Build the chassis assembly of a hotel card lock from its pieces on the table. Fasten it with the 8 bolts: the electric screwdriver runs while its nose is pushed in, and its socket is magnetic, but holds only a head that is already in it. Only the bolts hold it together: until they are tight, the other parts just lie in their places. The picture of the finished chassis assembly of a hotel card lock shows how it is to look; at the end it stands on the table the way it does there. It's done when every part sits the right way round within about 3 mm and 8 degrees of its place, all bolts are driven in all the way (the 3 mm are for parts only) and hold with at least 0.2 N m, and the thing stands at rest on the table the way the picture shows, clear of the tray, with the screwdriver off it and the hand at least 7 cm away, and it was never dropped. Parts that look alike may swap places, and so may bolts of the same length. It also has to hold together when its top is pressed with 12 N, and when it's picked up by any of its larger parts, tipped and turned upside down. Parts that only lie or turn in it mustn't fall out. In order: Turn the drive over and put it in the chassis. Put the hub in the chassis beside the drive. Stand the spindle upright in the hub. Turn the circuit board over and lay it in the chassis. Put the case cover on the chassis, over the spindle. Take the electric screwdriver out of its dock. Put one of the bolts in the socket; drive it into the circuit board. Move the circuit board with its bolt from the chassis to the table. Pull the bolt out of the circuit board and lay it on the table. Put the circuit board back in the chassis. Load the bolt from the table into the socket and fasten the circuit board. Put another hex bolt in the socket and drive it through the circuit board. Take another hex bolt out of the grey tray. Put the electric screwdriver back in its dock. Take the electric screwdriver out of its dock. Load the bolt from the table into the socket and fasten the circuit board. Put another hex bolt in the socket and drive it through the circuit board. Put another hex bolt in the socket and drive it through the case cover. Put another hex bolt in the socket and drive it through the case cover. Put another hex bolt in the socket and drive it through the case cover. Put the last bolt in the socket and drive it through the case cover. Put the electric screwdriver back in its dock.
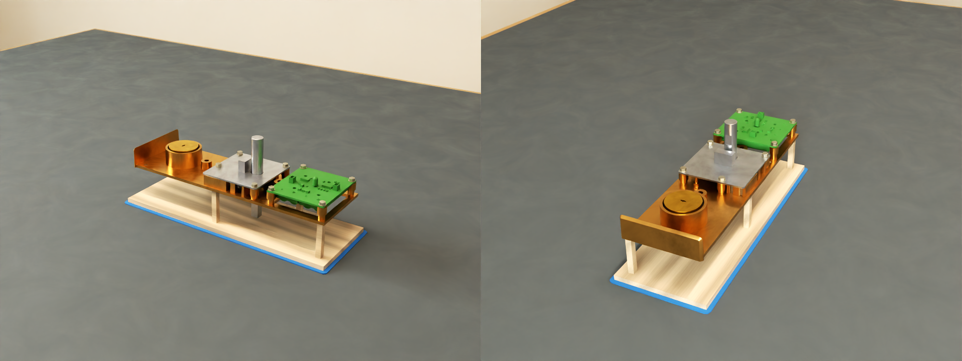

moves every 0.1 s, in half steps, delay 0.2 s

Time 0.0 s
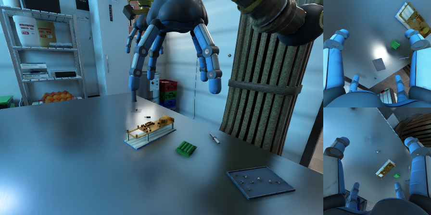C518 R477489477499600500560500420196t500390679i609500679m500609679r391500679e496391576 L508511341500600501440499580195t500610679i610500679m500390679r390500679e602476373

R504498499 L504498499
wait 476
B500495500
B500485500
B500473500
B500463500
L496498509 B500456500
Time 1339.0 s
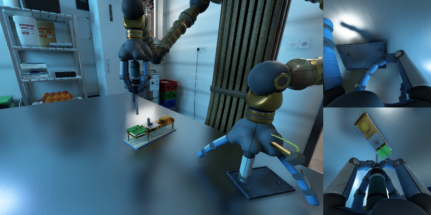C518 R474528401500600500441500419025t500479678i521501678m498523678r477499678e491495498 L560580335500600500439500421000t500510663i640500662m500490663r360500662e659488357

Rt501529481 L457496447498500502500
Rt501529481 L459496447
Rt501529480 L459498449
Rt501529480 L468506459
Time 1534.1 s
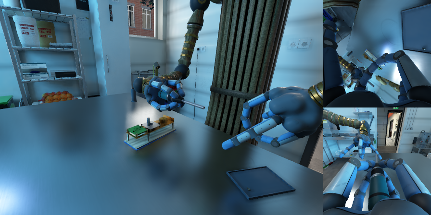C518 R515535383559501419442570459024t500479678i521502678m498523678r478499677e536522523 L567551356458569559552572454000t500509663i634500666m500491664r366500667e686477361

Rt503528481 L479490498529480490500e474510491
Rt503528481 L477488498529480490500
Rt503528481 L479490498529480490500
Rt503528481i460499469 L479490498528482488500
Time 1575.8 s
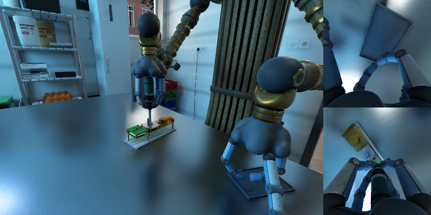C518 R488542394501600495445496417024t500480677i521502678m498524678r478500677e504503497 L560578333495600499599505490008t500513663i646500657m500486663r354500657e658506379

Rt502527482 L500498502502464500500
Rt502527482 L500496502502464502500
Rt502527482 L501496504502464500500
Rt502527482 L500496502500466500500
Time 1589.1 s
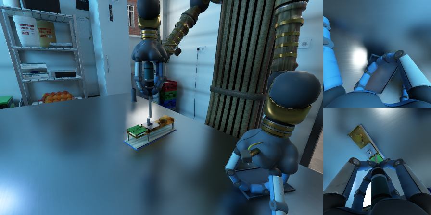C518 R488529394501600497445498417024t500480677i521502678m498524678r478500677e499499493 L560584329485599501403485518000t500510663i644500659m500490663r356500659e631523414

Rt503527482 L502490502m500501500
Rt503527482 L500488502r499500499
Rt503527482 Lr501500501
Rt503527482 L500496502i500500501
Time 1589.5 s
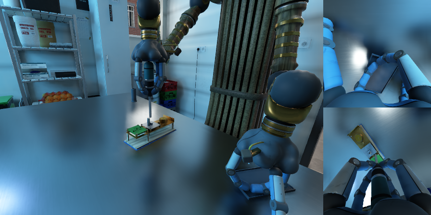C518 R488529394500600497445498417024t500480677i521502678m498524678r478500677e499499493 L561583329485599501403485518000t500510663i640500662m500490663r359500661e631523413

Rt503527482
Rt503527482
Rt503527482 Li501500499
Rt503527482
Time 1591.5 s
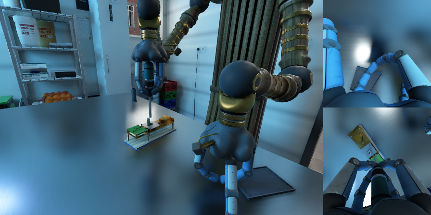C518 R488529394500600497445498417024t500480677i521502678m498524678r478500677e499499493 L539581333499600500402499519000t500510663i639500663m500490663r360500662e625517393

Rt503527482 L499514504
Rt503527482 L501510504
Rt503526482 Le502496489
Rt503526482 L500500502
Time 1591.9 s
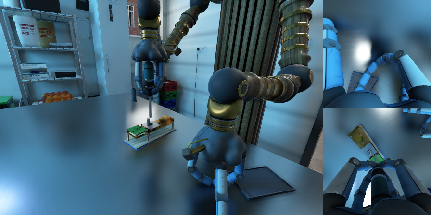C518 R488529394500600497445498417024t500480677i521502678m498524678r478500677e499499493 L537585334500600500402499519000t500510663i639500663m500490663r360500662e624516393

Rt503526482 Li502500498
Rt503526482 Li501500500
Rt503526482 Lt500501500m500499500
Rt503526482 Lt500502500i501500499m500498500
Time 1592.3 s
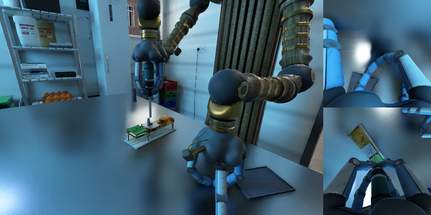C518 R488529394500600497445498417024t500480677i521502678m498524678r478500677e499499493 L537585334499600500402499519000t500510663i639500664m500490663r360500662e624516392

Rt503526482 Lt500503500i500500501m500497500
Rt503526482 Lt500503500i498500502m500496500
Rt503526482 Li502500498r498500498
Rt503526482 Li505500495r496500497
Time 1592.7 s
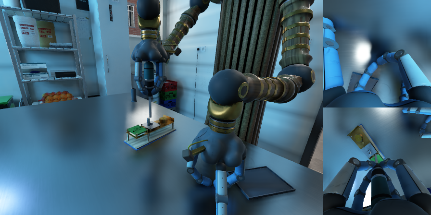C518 R488529394501600497445498417024t500480677i521502678m498524678r478500677e499499493 L537585333499600500402499519006t500513663i639500664m500488663r360500662e624516392

Rt503526482 L501496504i506500495
Rt503526482 L501494506i505500496r497500498
Rt503526483 L501492506i505500496r499500499
Rt503526483 L502492510i504500496
Rt503526482 L503492514r498500498
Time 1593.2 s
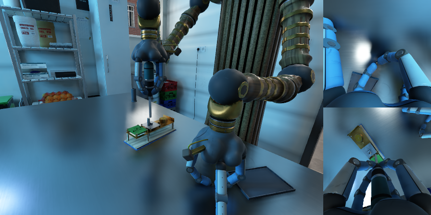C518 R488529394500600497445498417024t500480677i521502678m498524678r478500677e499499493 L537584334499600500402499519008t500514663i642500661m500486663r355500659e625516392

Rt503526482 L503494518i503500497
Rt503526482 L503494518i503500497r497500497
Rt503526483 L503494514
Rt503526483 L502498510
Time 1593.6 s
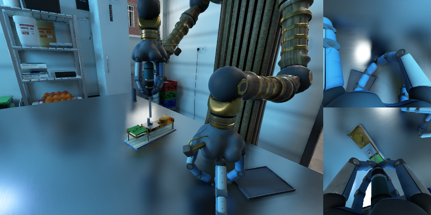C518 R488529394501600497445498417024t500480677i521502678m498524678r478500677e499499493 L538583337499600500402499519008t500514663i642500661m500486663r356500660e625518395

Rt503526483 Li503500497r496500496
Rt503526482
Rt503526482 L502496502i503500497
Rt503526483 Li503500497
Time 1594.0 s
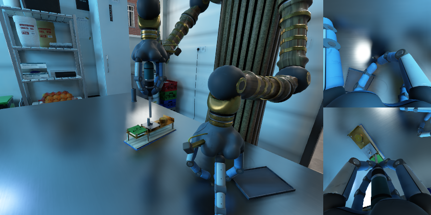C518 R488529394501600497445498417024t500480677i521502678m498524678r478500677e499499493 L538583338499600500402499519008t500514663i640500663m500486663r357500660e625518396

Rt503526483 Li503500497
Rt503526483 Li503500497
Rt503526483
Rt503526483i460500470 Li505500496
Rt503526483
Rt503526483 Li505500496
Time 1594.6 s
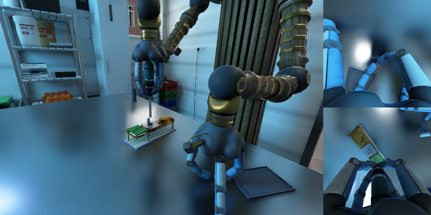C518 R488529394500600497445498417024t500480677i521502678m498524678r478500677e499499493 L538583338499600500402499519008t500514663i637500665m500486663r357500660e625518396

Rt503526483 Li505500496
Rt503526483 Li505500496
Rt503526483
Rt503526483
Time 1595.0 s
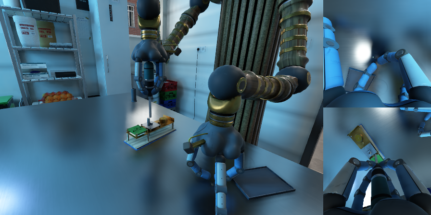C518 R488529394500600497445498417024t500480677i520503678m498524678r478500677e499499493 L538583338499600500402499519008t500514663i644500660m500486663r357500660e625518396

Rt503526483
Rt503526483
Rt503526483m501461472
Rt503526483
Rt503526483
Rt503526483
Rt503526483
Rt503526483
Rt503526483
Rt503526483
Rt503526483
Rt503526483
Rt503526483
Rt503526483
Rt503526483
Rt503526483
Rt503526483
Rt503526483i460499470
Rt503526483
Rt503526483 L500498502
Rt503526483 L500502500
Rt503526483 L498504498
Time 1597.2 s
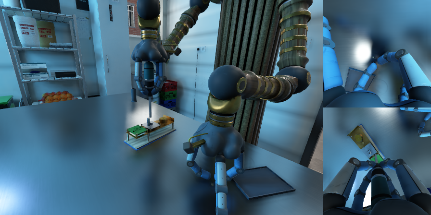C518 R488529394500600497445498417024t500480677i521502678m498524678r478500677e499499493 L538583338499600500402499519008t500514663i646500657m500486663r357500660e625518396

Rt503526483 L498508498
Rt503526483m500461472 L500510498
Rt503526483 L500506500
Rt503526483 L500502502
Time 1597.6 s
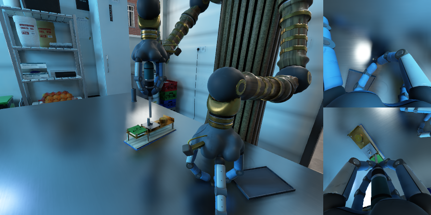C518 R488529394500600497445498417024t500480677i521502678m498524678r478500677e499499493 L538585337499600500402499519008t500514663i646500657m500486663r357500660e625517395

Rt503526483 L501502504t500501500
Rt503526483 Lt500500501r497500498
Rt503526483 Lt500496501m500504501
Rt503526483
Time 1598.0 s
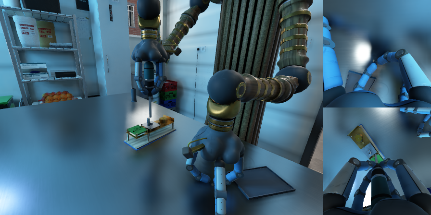C518 R488529394500600497445498417024t500480677i521502678m498524678r478500677e499499493 L538585337499600500402499519008t500514662i646500657m500486662r356500659e625517395

Rt503526483 Lt500495500m500505500
Rt503526483 Lt500495500m500505500
Rt503526483 Lt500500499m500501499
Rt503526483 Lt500498498i496500503m500504497r504500503
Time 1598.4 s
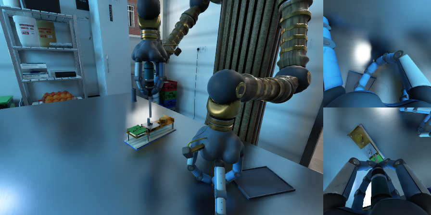C518 R488529394501600497445498417024t500480677i521502678m498524678r478500677e499499493 L538585337499600500402499519000t500508663i646500657m500491663r354500658e625517395

Rt503526483 L500500502t500496497i493500506m500506495r508500506
Rt503526483 L500494502t500496498i492500506m500506497r508500506
Rt503526483 L502490500i492500506r508500506
Rt503526483 L502490500i492500506r508500506
